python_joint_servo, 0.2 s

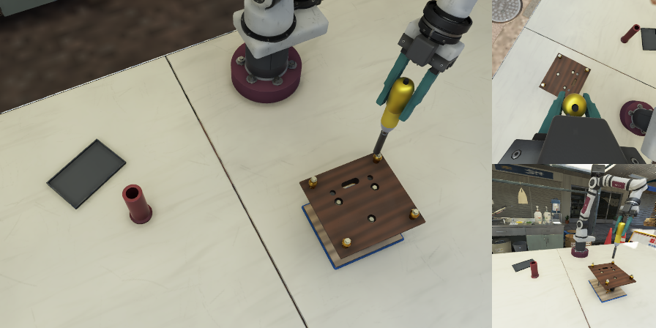R joints -21 10 95 -51 91 70, 370 41 311, 14 -37 -92, -94 -35 0, 34. Camera 719 -395 1005, -45 21 -87, 43 90 0
arm.servo_j([-0.370, 0.175, 1.665, -0.884, 1.581, 1.222])
arm.gripper.move(0.034)

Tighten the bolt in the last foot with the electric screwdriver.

arm.servo_j([-0.250, 0.137, 1.650, -0.901, 1.604, 1.111])
arm.gripper.move(0.000)
